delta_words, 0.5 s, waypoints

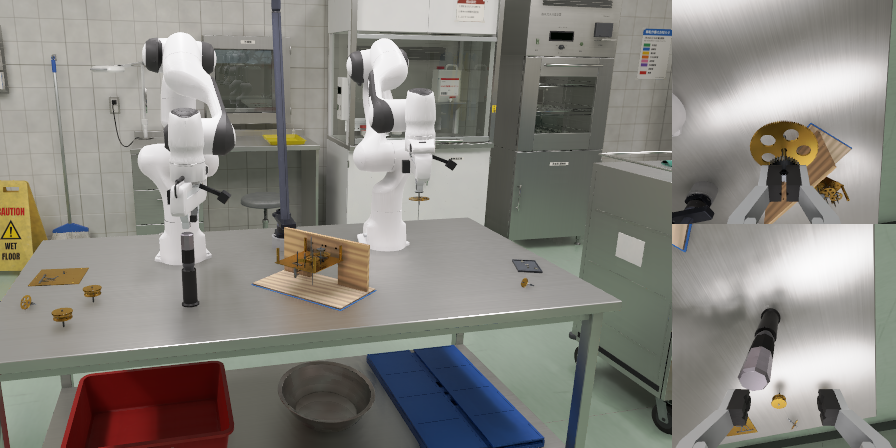R -375 414 1534, 0 100 0, -7 0 -100, 52. L 255 367 1779, 4 100 -2, -2 -2 -100, 3. Camera 663, 0 26 96, 100 -2 0

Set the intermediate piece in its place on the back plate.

R right 0 L left 188 down 22 near 11 cw 12 open 1
